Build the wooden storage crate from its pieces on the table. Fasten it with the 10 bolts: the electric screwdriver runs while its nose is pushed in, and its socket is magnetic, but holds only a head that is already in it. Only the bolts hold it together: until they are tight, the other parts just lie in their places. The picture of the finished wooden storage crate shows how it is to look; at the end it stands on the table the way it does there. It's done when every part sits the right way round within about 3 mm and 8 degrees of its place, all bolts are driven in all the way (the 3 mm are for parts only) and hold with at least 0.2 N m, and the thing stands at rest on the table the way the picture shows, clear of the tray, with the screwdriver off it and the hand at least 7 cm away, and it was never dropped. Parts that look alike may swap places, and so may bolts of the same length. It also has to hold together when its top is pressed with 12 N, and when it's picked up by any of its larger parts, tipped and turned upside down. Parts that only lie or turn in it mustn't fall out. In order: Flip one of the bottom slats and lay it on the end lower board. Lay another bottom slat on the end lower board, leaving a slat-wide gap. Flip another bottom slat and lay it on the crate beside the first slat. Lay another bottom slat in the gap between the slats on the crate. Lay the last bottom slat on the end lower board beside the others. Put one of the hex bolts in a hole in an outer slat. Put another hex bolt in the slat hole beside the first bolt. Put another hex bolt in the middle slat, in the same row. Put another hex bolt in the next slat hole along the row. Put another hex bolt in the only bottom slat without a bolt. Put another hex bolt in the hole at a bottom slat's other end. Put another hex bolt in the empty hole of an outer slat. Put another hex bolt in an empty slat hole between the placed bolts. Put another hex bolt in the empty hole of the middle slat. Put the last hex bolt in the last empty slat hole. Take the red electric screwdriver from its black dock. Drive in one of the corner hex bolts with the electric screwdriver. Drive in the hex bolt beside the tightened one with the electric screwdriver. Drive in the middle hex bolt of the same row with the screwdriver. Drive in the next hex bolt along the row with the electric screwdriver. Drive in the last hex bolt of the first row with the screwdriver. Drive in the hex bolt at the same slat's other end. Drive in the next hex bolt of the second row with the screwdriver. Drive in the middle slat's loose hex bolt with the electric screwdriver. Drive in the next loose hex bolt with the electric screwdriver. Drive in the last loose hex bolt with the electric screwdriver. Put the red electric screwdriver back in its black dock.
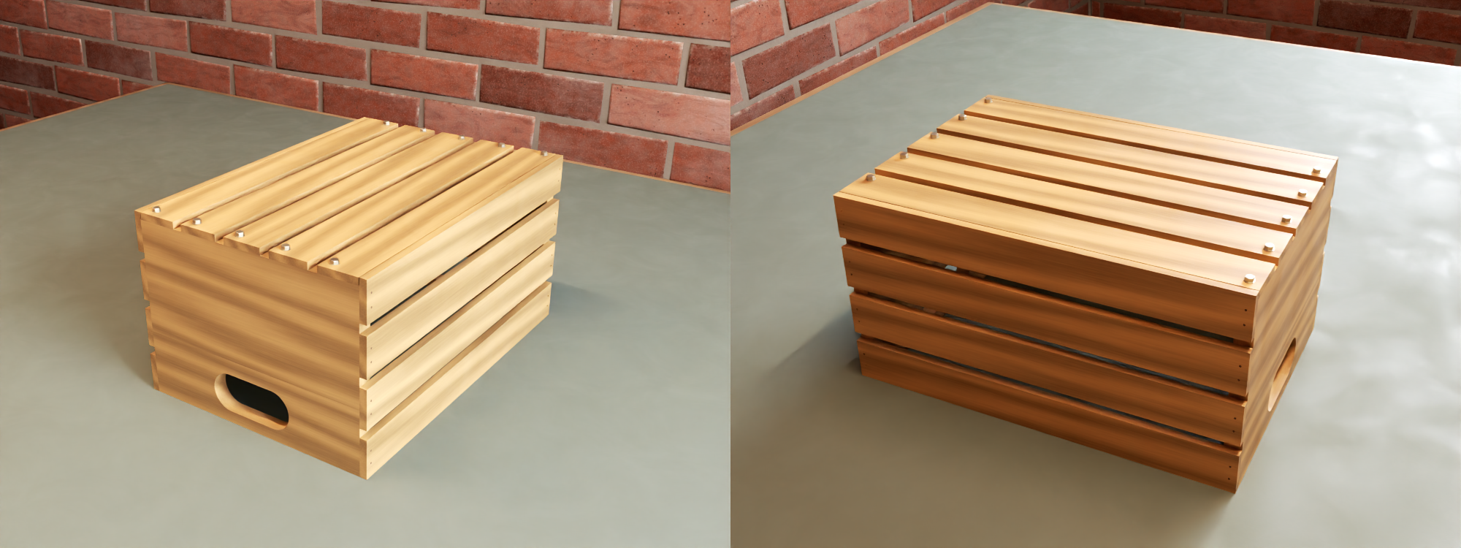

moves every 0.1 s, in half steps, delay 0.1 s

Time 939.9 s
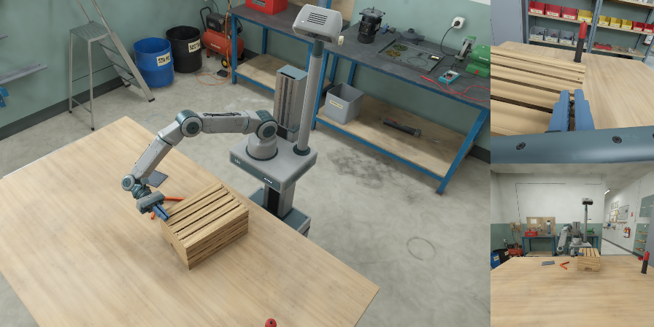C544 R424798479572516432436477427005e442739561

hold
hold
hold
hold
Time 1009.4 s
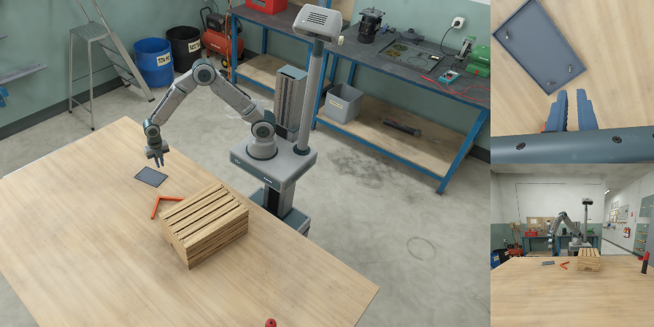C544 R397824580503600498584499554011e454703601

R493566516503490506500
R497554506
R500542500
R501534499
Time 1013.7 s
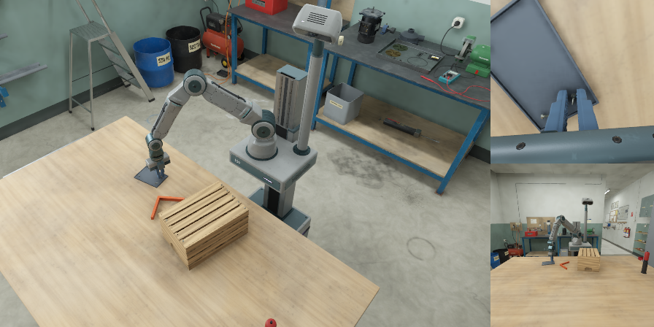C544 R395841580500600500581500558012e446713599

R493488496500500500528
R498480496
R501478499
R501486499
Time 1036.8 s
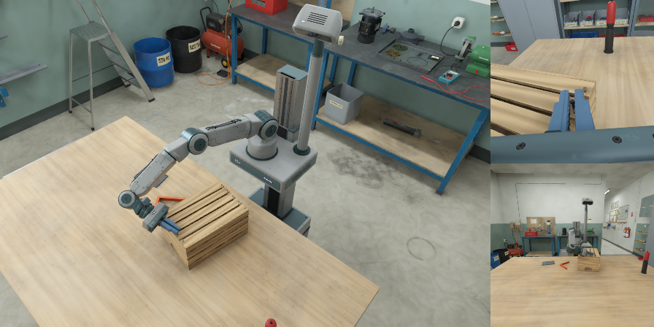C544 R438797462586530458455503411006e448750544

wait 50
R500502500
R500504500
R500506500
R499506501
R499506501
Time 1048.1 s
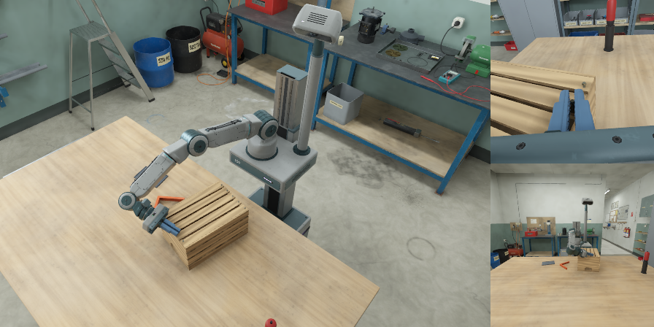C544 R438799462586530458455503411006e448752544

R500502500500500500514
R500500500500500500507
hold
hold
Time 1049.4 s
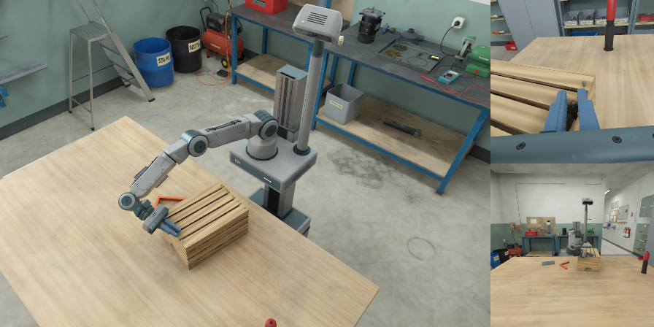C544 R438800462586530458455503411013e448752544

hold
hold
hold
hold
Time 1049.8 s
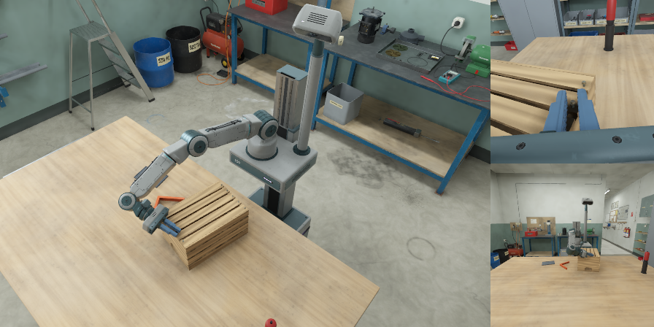C544 R438800462586530458455503411013e448752544

hold
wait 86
R499496501
R490482507499500501500
R478472521495498509500
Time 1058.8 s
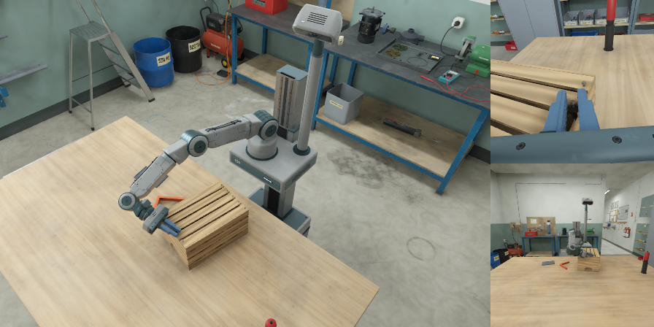C544 R438799462586530458455503411013e448752544

R466472548484492523500
R457480572474484536500
R448484591465476546500
R444488598462472552500
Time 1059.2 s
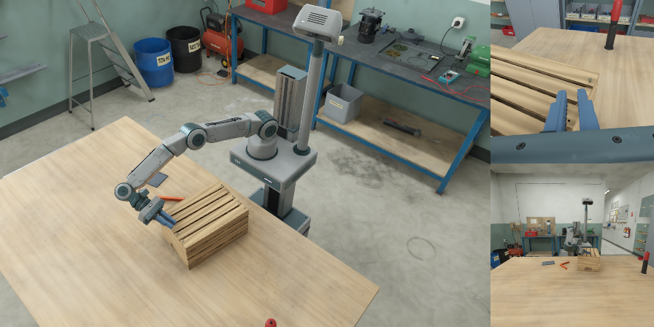C544 R431794473582540460463484409013e446742551

R442490602462468555500
R443490605464464554500
R441492604466460553500
R441496604468458552500
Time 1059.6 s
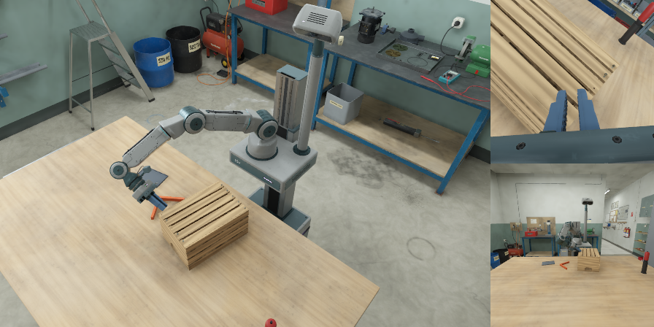C544 R417792496571561465501449414013e446729562

R442498602469454551500
R444502604472452550503
R442502602475450550500
R442504602477448547497
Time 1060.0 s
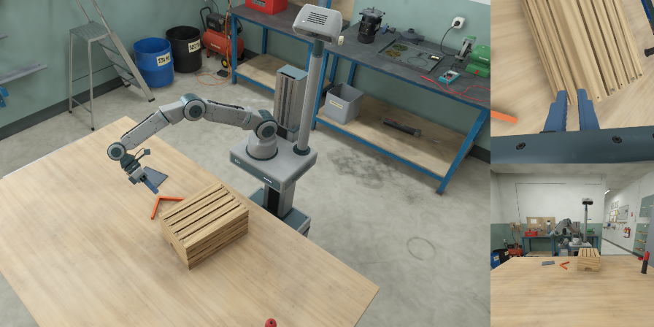C544 R407792514559575470540440431016e446721572

R440508602480444545500
R438516601483442544500
R440526602484440543500
R441534604489440541500
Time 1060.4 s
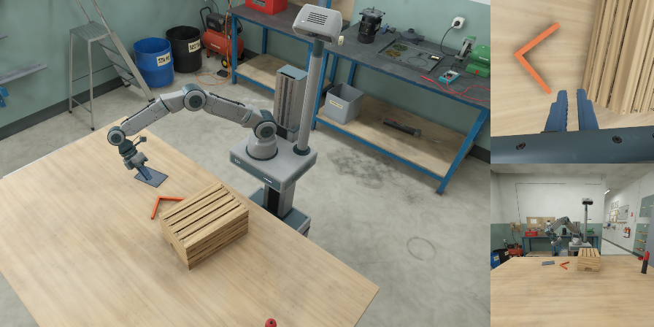C544 R393795537541589480583454467011e446716581

R441544601491440538500
R442552597494442538503
R446562592495444534500
R450568588500446530496
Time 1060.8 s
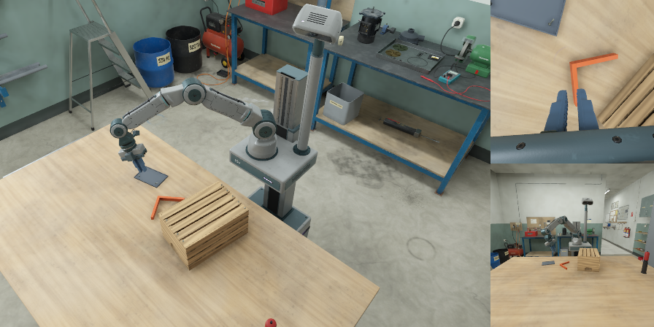C544 R383804555526596487597474502014e445716589

R453578582502448527500
R454580578505450527500
R459582576505450527500
R461580571506454522500
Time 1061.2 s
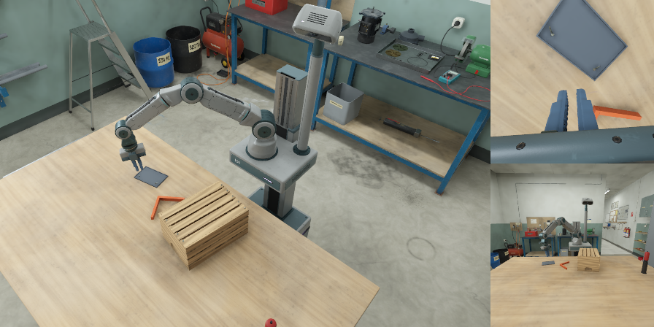C544 R372821573509599496591493541011e442721596

R468570558506464517500
R476558538505476513500
R487550520503486508500
R496544507
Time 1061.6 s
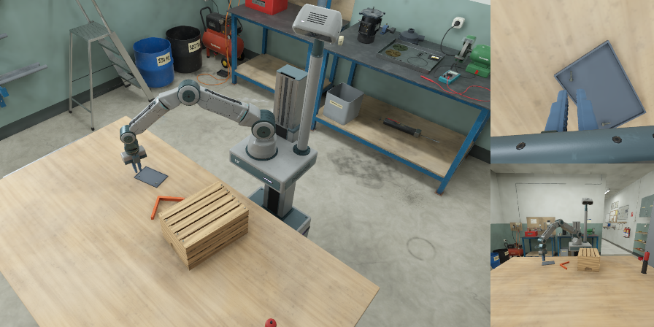C544 R367834582500600500582500558011e438727599

R500534500
R501522499
R501512499
R500508500
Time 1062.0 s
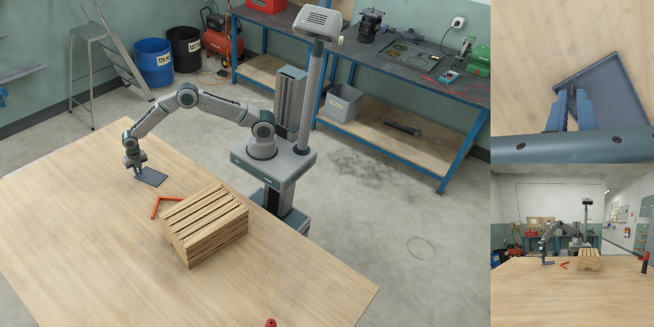C544 R367839582500600500581500558011e437730599

R500504500
hold
hold
hold
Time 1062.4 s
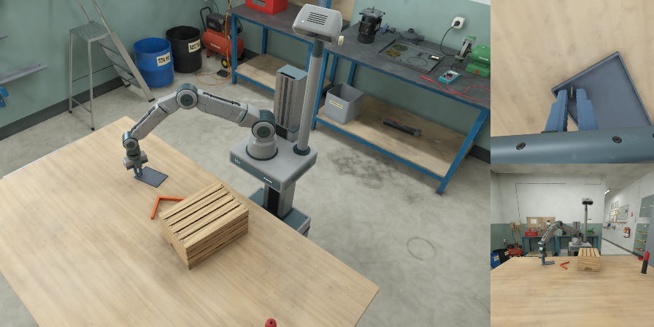C544 R367840582500600500581500558011e437730599

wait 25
R500502497
R500504497
R504504498
R507500504
R510498507
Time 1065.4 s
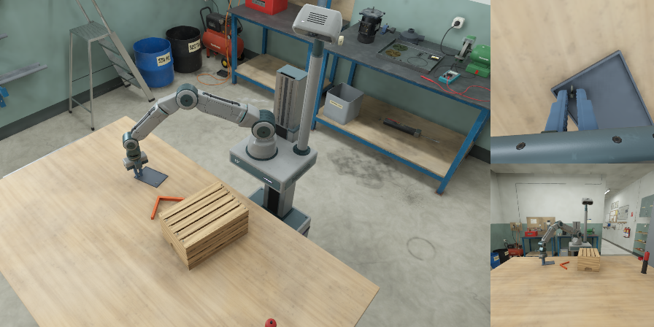C544 R368841582500600500581500558011e437730599

R512498508
R510500507
R510500507500500500506
R506494505e504492496
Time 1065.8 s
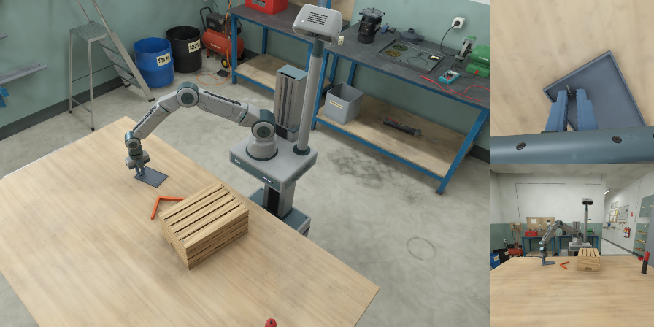C544 R370840583500600500582500558017e438728600

R504488504500500500533
R503482500
R501480501
R500484500
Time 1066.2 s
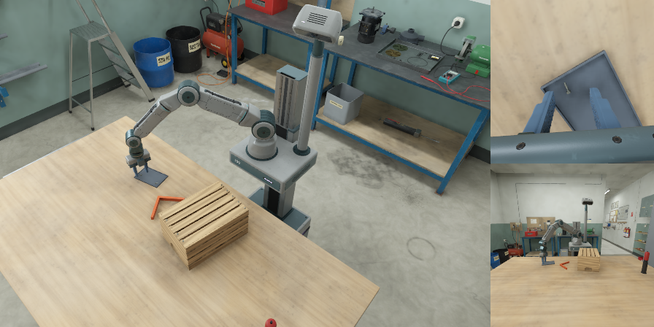C544 R370838584500600500581500558044e439726599

R500492500
hold
hold
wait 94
R500498500500504500500
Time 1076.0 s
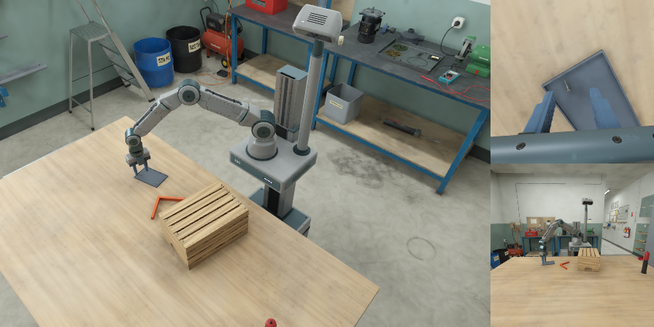C544 R370837584500600500582500558044e439725599

R500494500500512500500
R499492499500526500497
R499496499500544500507
R500500500500558500497
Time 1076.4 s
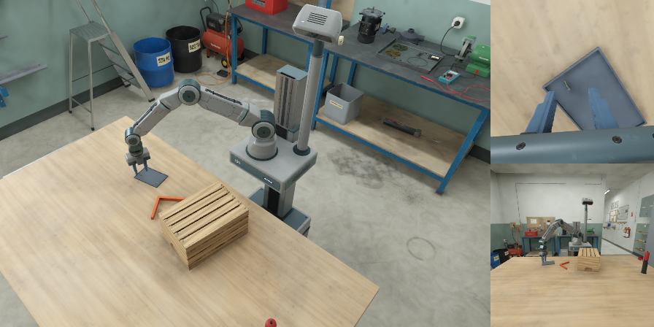C544 R370836584500600500590500543041e440724598

R501502499500568500500
R501502499500572500496
R500504497500574500500
R500504497500572500500
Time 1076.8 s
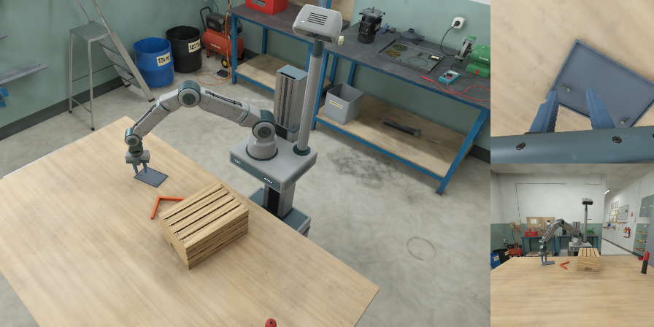C544 R370836583500600500600500495035e440724593

R501504499500572500500
R501502501500572500495
R501502501500574500500
R501504499500574500497
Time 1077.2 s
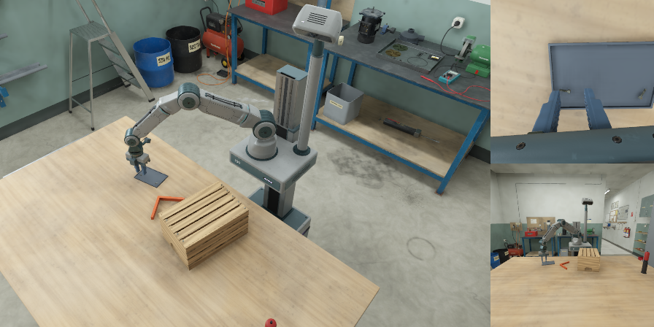C544 R370837583500600500585500447030e440725588

R500504497500572500500
R500504500500572500497
R500502500500572500500
R500502500500574500497
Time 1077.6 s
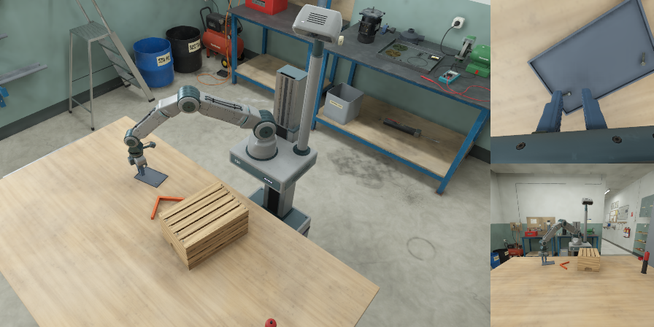C544 R370838583500600500542500409021e441726584

R500502497500574500500
R500502497500572500500
R500502497500572500500
R500504500500572500495
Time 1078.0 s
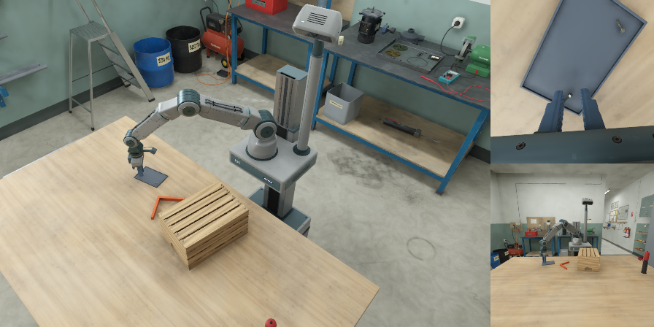C544 R370838583500600500492500400016e441727579

R500504500500574500500
R500504500500570500500
R499502499500564500500
R500504500500552500497
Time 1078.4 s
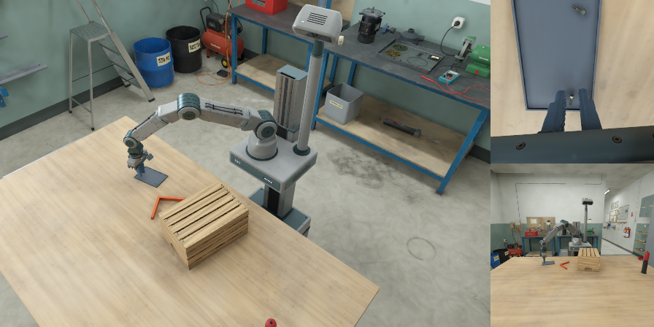C544 R370839583500600500452500412016e441729575

R501510499500534500500
R501514501501518501500
R500512500
R500506500500502500500
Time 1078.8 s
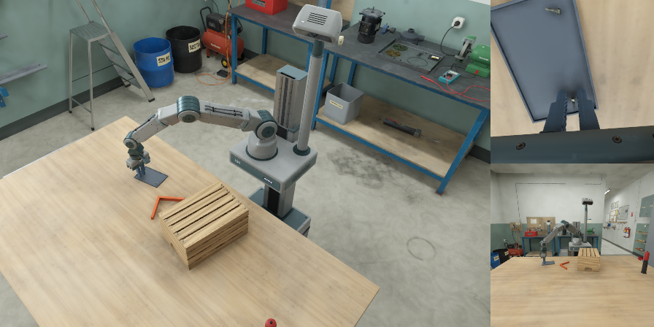C544 R370841583500600501438501422013e441730573

hold
hold
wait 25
R499502499
R499504499
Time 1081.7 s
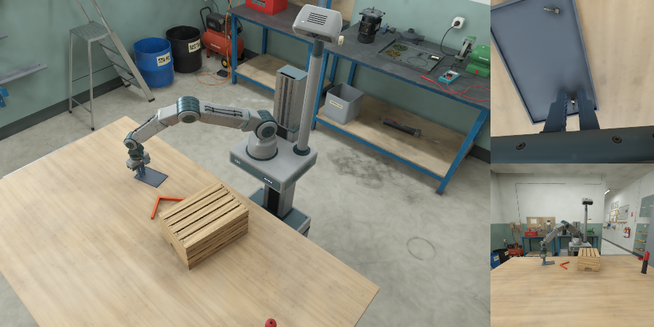C544 R370841583500600501438501422013e441731573

R499506499
hold
hold
R500500500499500501487
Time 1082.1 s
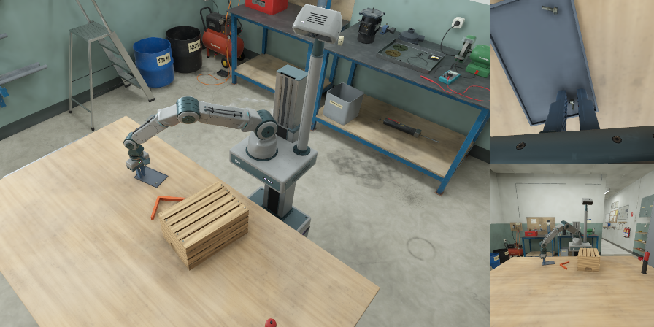C544 R370842582500600501438501422013e440731573

hold
R500500500500500500500
hold
hold
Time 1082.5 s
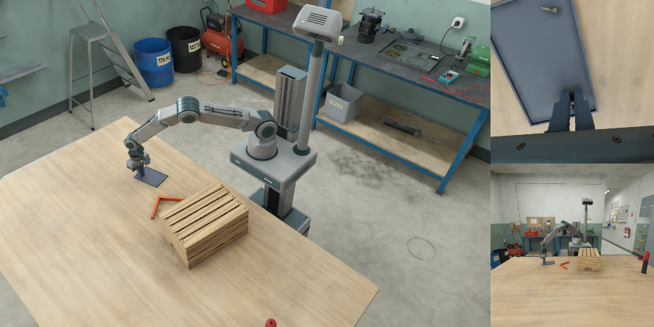C544 R370842582500600500438500422006e440731573

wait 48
R500496500
R500480500
R503462497
R508444486498500496500
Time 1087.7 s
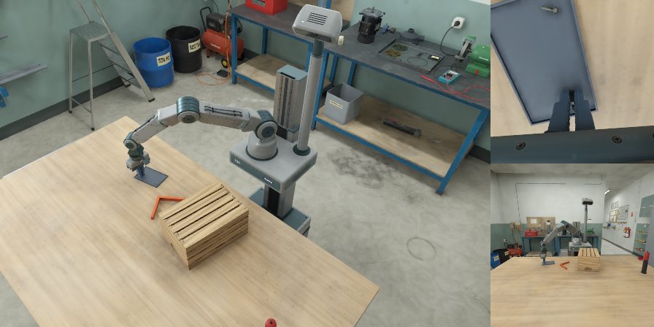C544 R370840582500600500438500422006e442729573

R517434470495498490500
R525422450492496485500
R536416435491496480500
R540410428489496479500
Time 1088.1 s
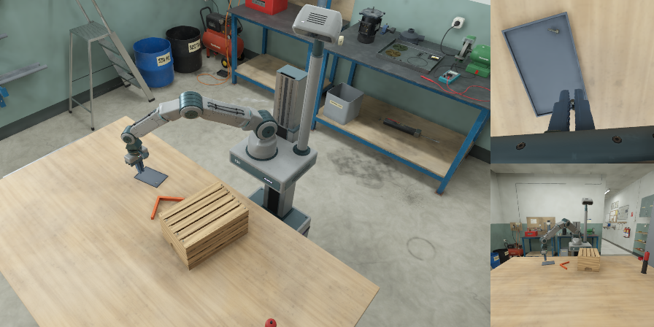C544 R374826575507600497439502421006e446721572

R541408424488496478500
R541412421486496476500
R544420418486496476500
R547430412485496475500
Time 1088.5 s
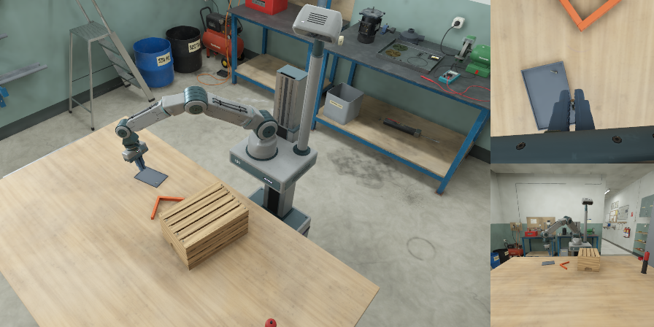C544 R382808560522597489442504419006e451716570

R551438405485496472500
R552448404483496471500
R553458399482494469500e499514477
R556470396481494471500
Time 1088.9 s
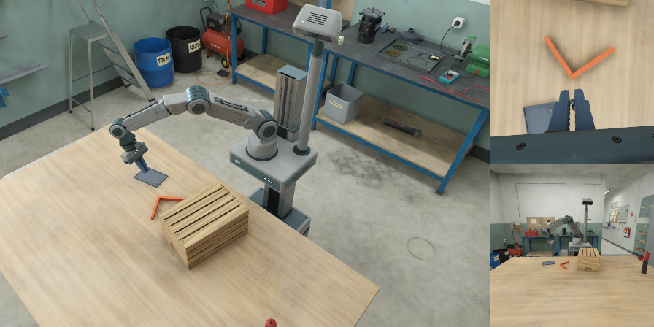C544 R393796541540590481445506417006e451716567

R556480391482496469500
R556488391481496468500
R555492392479496470500
R555496392479496470500
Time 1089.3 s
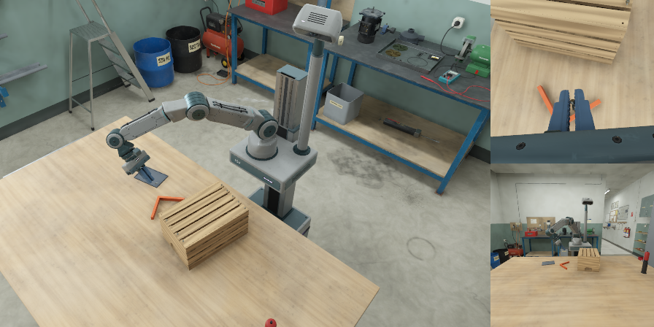C544 R404792520558576472450507414006e450722561

R555496392479496470500
R555498392479496470500
R555498392478498471500
R556500393478498471500
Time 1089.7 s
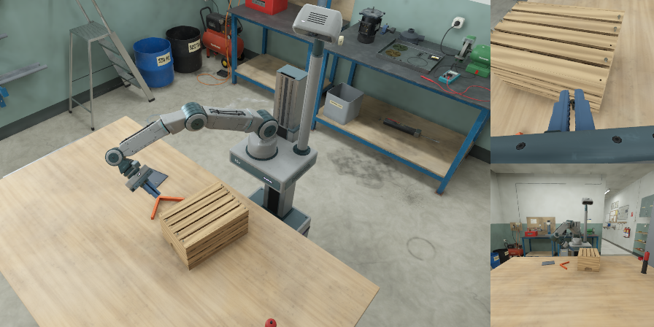C544 R415791498573558465454505411006e447733555

R556502396479498470500
R549502404481498471500
R540502417484500476500
R531510441487500485500
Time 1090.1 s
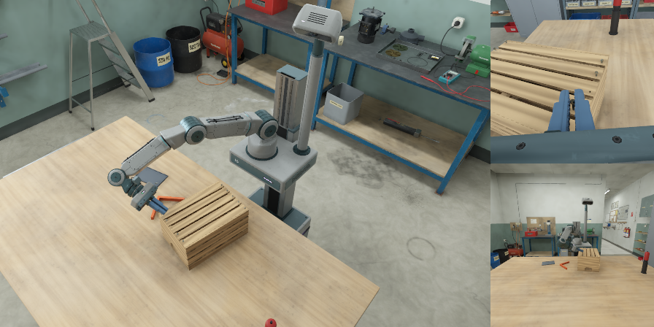C544 R426791478584537460456502410006e447746548

R526520461491502492500
R519526480
R514526491
hold
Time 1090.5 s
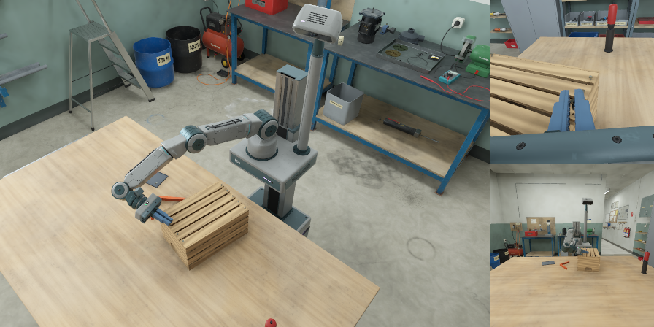C544 R431796470585530457455500411006e447749546

R503508500
R500500500
R500500500
hold
hold
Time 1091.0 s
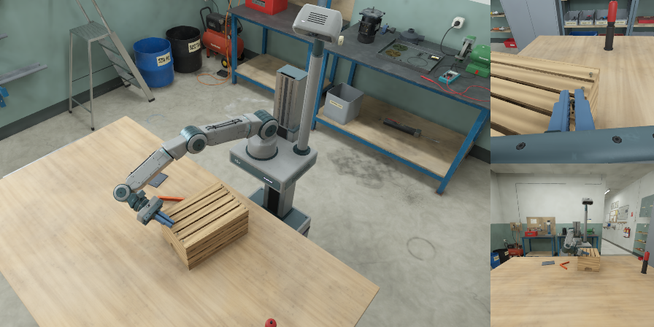C544 R431797470585531457455500411006e447750546

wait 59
R501504501
R501508501
R500510503
R500508503
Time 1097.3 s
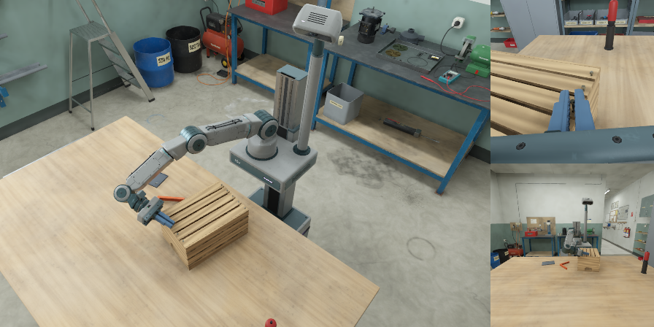C544 R432798470585530457455500411006e447750546

R500506503
R500504500
hold
hold
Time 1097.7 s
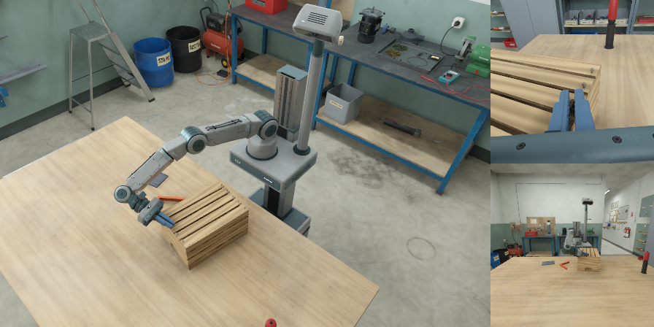C544 R431799471585530457455500411006e447750546

hold
R500500500
hold
hold
